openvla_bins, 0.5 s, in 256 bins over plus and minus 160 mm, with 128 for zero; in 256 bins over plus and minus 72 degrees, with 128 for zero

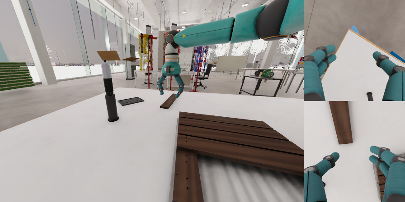R 90 -40 512, 0 94 34, 88 16 -45, 65, tips 0 -42 146, 12 41 146, -12 41 147. L -576 6 164, 0 94 34, -23 -33 91, 79, tips 0 49 145, 12 -48 147, -12 -48 146. Base. Head -30 20. Camera 230, 0 -94 -34

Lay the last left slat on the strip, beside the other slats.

134 128 135 128 124 127 133 128 128 128 128 128 128 128 128 128 128 128 128 128 128 128 162 128 128 128 128 128 128 128 128 128 128 128 128 128 128
